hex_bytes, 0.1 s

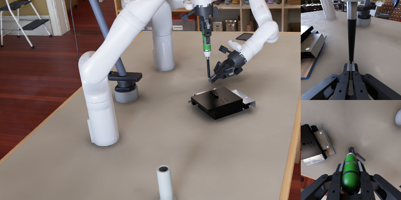R 155 634 1794, 3 100 0, -10 0 99, 31. L 178 818 1801, -83 47 -29, -33 0 94, 2. Camera 851, -5 44 90, 99 12 0

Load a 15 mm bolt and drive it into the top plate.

800800800808802935FEE800800800800800800FFF
